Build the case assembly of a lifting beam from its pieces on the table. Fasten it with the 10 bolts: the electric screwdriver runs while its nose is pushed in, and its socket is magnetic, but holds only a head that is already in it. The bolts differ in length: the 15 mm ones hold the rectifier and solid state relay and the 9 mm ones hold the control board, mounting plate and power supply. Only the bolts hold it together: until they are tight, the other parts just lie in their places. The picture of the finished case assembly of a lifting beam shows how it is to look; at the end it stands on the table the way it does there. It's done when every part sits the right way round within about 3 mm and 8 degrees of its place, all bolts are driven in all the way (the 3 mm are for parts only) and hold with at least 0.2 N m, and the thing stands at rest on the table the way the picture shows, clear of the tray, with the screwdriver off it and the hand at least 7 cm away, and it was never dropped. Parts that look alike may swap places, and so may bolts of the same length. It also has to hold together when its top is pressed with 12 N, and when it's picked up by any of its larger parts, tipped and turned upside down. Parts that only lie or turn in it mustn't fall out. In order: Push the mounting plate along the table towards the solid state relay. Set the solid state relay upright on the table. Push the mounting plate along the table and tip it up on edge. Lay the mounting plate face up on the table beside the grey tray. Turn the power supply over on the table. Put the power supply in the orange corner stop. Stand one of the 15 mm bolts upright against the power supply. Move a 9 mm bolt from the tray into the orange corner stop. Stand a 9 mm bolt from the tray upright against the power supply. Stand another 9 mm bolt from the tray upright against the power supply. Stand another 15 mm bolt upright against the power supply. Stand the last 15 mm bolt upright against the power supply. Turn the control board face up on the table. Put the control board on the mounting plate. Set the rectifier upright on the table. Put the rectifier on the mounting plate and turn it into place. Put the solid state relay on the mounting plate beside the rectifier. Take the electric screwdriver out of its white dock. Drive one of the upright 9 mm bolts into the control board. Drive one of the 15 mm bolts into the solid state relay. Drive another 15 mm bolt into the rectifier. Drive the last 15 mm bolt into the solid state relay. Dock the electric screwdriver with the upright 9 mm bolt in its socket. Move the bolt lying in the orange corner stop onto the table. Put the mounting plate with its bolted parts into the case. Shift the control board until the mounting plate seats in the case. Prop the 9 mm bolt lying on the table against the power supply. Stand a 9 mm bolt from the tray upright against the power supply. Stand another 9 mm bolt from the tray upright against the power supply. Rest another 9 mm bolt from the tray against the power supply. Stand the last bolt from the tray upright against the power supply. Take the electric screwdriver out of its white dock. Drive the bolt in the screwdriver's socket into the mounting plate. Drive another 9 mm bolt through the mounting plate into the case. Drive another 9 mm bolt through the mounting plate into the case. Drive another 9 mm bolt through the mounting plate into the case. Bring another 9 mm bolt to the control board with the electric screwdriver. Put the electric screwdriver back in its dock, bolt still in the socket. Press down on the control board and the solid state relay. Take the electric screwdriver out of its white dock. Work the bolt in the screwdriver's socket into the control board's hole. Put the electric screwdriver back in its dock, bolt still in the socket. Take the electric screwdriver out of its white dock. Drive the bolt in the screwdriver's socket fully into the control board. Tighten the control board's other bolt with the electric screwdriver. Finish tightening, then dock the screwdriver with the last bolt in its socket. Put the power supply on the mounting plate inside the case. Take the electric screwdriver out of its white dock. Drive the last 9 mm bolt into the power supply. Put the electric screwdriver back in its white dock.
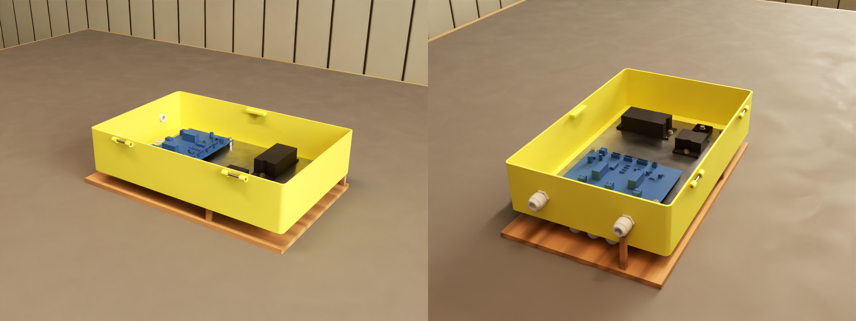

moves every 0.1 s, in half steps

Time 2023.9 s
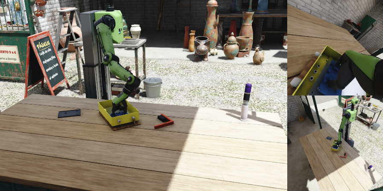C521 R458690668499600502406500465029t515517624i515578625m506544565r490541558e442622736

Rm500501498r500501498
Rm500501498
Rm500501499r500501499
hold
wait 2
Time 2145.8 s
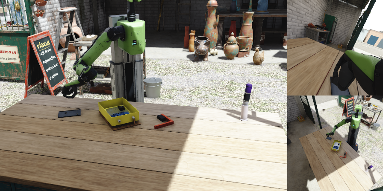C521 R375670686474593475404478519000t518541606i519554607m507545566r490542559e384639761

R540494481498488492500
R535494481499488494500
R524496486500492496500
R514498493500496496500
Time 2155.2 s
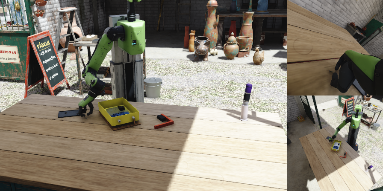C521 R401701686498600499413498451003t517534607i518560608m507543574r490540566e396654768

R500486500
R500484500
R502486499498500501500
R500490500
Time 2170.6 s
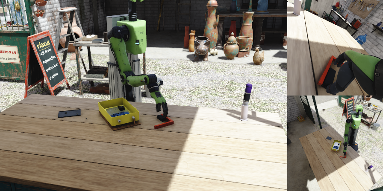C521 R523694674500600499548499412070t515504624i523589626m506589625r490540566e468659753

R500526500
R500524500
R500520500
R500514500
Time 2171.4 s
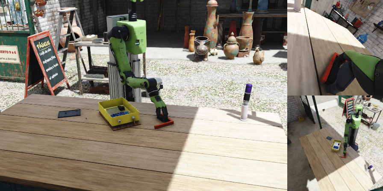C521 R523700674500600499548499412070t515504624i523589626m506589625r490540566e467660754

hold
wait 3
Rt500506500i500496500m500495500
hold
Ri500496500m500495500
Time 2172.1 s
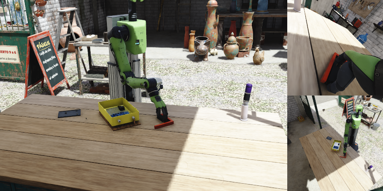C521 R523700674500600499548499412061t515509624i523585626m506585625r490540566e467660754

Rt500505500i500496500m500495500
Rt500505500i500496500m500495500
Ri500496500m500495500
Rt500504500i500495500m500495500
Rt500499500i500495500m500501500
Rt500504500i500499500m500498500
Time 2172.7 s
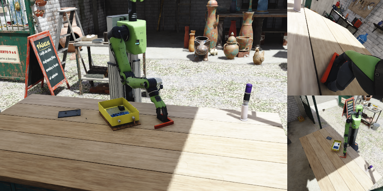C521 R523700674500600499548499412053t515512624i524580626m506580625r490540566e467660754

Rt501513499i500496500m500495499r500500498
Rt501522497i499492499m500490498r500500497
Rt501522496i499490498m500490497
Rt501522496i499488498m500488497r500500497
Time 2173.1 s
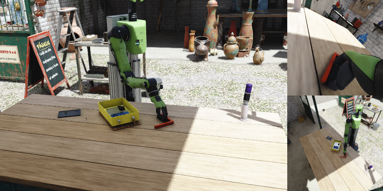C521 R523700674500600499548499412050t515515624i523580625m506580625r490540563e467660754

Rr500500497
hold
Rr500501497
hold
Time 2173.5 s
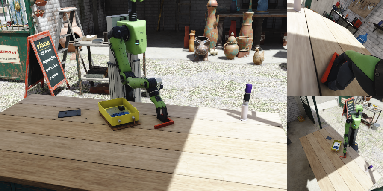C521 R523700674500600499548499412050t515515624i524579625m506579625r490541559e467660754

Rt502522496r500501497
hold
Rr500501498
hold
Rr500501499
hold
hold
Rr500501500
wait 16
R502500499500498500500
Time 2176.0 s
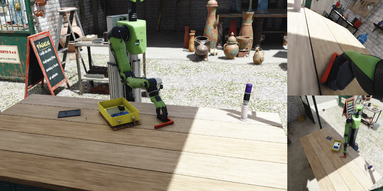C521 R523700674500600499548499412050t515515624i524579625m506579625r490543556e467660754

R502500495
R503500492498498501500
R503500492
hold
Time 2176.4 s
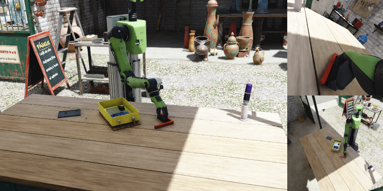C521 R523700673500600498549499413050t515515624i524579625m506579625r490543556e468659753

R501500497500500500500
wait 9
Rt501511498i500494499m500494499
Rt499500500i500499500m500499500
Rt500499500i500502500m500501500
Rt500498500i500503500m500503500
Rt500497500i500504500m500504500
Rt500493500i500506500m500507500r500499502
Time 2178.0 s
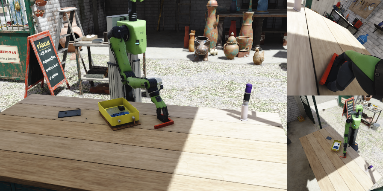C521 R523700673500600498549499413056t515511624i524582625m506582625r490543556e468659753

Rm500505500r500499505
Rt500496500r500499505
Rt500499500r500499505
Rr500499505
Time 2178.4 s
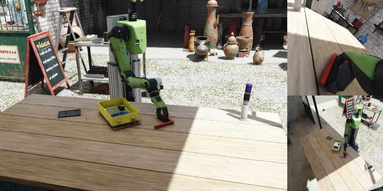C521 R523700673500600498549499413066t515506624i524587625m506587625r490542561e468659753

Rr500498504
Rr500499503
hold
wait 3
R502498499
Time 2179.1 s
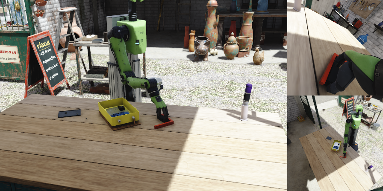C521 R523700673500600498549499413066t515506624i524587625m506587625r490541566e468659753

R500496500
R500492500
R500488500
R500484500
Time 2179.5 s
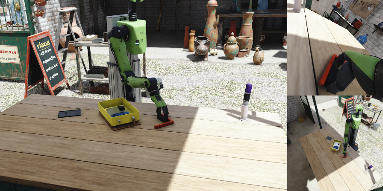C521 R523698673500600498549499413066t515506624i524587625m506587625r490541566e468659753

R501480502
R501476502
R500472500
R500476500
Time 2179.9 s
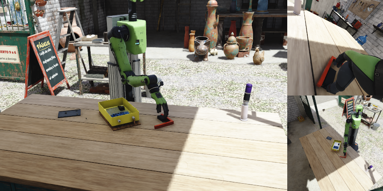C521 R523693673500600498549498413066t515506624i524587625m506587625r490541566e468659752

R500486500
hold
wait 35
Ri500501500
Rt500497501i498505501m499489497
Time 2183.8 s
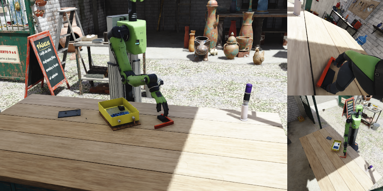C521 R523692673500600498549499413066t515506624i524587625m506587625r490541566e469658752

Rt500490500i495512500m498470483
Rt500485499i494515499m499462465
Rt500486498i494512498m501471455
hold
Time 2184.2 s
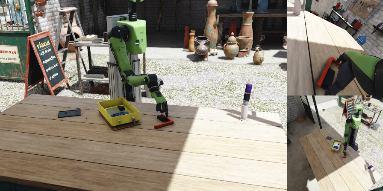C521 R523692673500600498549499413069t515491624i518604625m505547590r490541566e469658752

Ri498502499
Rm500499496
hold
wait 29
R500498500
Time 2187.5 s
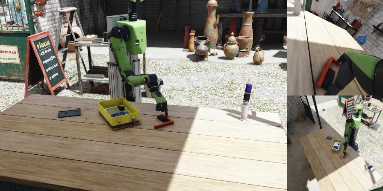C521 R523692673500600498549499413071t515488623i516603625m506544575r490541566e469658752

R500492500
R502484499
R502474499
R502466499
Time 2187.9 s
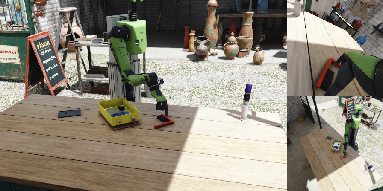C521 R524689673500600498549499413071t515488623i516603625m506544575r490541566e469658751

R500454500
R500446500t500509502i499496501
R500442500500500500500t500516501i499488501
R500444500t500515499i500489500
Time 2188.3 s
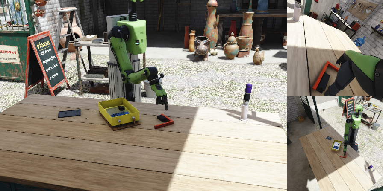C521 R524679673499600498549498413059t515496625i515597626m506544575r490541566e470656749

R500450500t500510495i500492498
R500462500501500502500t500509490i500492489
R500478500t501511484i501488482
Rt501511487i501490485
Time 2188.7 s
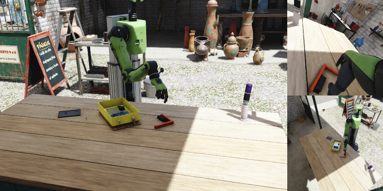C521 R524671673499600498549499413036t516512614i515581616m506544575r490541566e472654747

Rt501511492i501491492
Rt500510497i501490498
Rt501512499i502488500
Rt501508500i502488500 B500500498
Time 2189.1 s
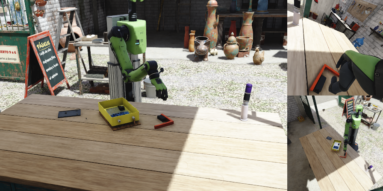C521 R524671673499600498549499413016t517525606i517568608m506543574r490541566e472654747

R492500497500502500500i501495500 B500500489
R472500493498506501500t500503500i500496500 B500500472
R443500487497514504500t500501500i500499500 B500500453
R424500485497518504500t500500498i501492497m500500498r500500499 B500500440
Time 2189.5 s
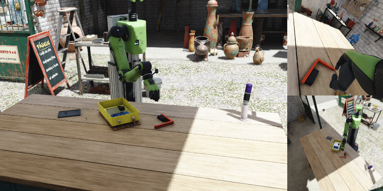C521 R512671669498600497541499409007t517531607i518562608m506543574r490541566e462655747

R430500489497516504500t501510494i503485492m501500497r500500497 B500500435
R454500495499512503500t502518490i504481488m501500497 B500500438
R485500501499504503500t502514493i502489493m500500497r500500497 B500500447
R518498500500496500500t499496503i498510506m500500503r500500503 B500500462
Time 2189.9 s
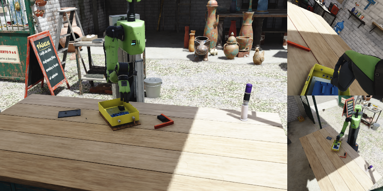C521 R467671665495600497513498401000t518539602i520550603m507543571r490541563e440656750

R548500499501488497500i498510505m500500502 B500500481
R571498495502484495500t499495504m500500502
R573498496503482496500m500500501
R553498499501486497500
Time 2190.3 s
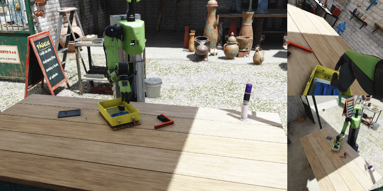C521 R473671664497600498519499402003t517534606i518560608m507543573r490541566e445654750

R527500501
R509500500
R504500500
hold
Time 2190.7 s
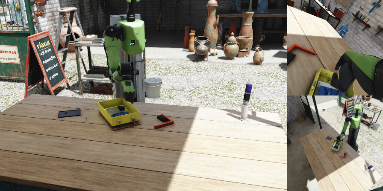C521 R477671664498600498523499403003t517534606i518560608m507543574r490541566e448654750

R503500501500500500500
hold
hold
hold
hold
R500500500
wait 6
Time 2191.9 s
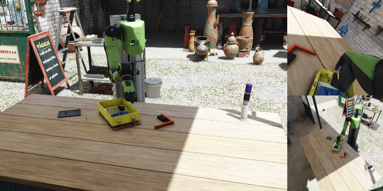C521 R477671664498600498523499403003t517534606i518560608m507543574r490541566e448654750

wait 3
R504490494495500498500
R511472486488502494500
R519452475481502489500
R524438471475502485500
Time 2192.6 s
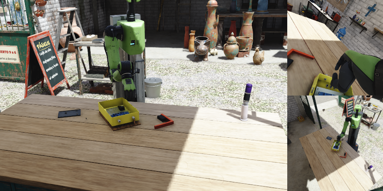C521 R479666661502600491522491403003t517534606i518560608m507543574r490541566e448653749

R522428467470504483500
R517420465467504482500
R512414465467504482500
R508414470467506482500
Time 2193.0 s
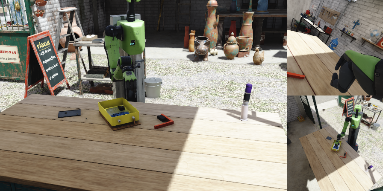C521 R484649654514594470516468407003t517534606i518560608m507543574r490541566e449651748

R501412473466506480500
R495412476466506480500
R488412479467506482500
R481412483467506482500
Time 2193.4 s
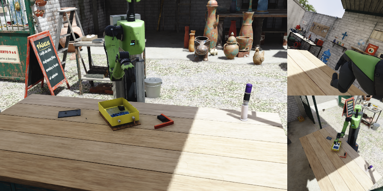C521 R483630648524582448507445417003t517534606i518560608m507543574r490541566e447650746

R475410485467506482500
R471410490467506482500
R462412494467506482500
R455414499465506483500
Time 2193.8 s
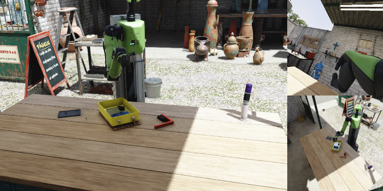C521 R478611645531564430495428431003t517534606i518560608m507543574r490541566e442649744

R447414505465504483500
R443418509465504483500
R435422517468502484500
R427428523469500486500
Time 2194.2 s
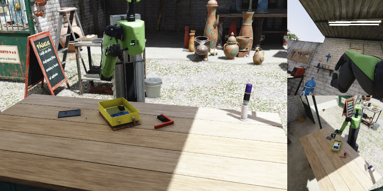C521 R466593646535542416484415451003t517534606i518560608m507543574r490541566e429648743

R421440529473498489500
R412458528480498490500
R409488523494498492500
R413522512507502492500
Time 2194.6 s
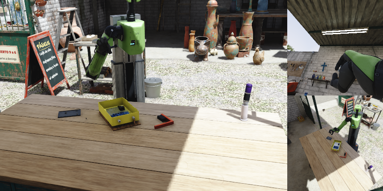C521 R449584651539527412478410462003t517534606i518560608m507543574r490541566e405644747

R420550500521506492500
R429566494527510492500
R438578490530514493500
R445584491530518493500
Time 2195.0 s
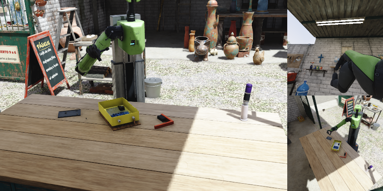C521 R434597651536540415470419450003t517534606i518560608m507543574r490541566e388639755

R448588493531520492500
R450590497531520492500
R453592500530520493500
R455594503530520493500
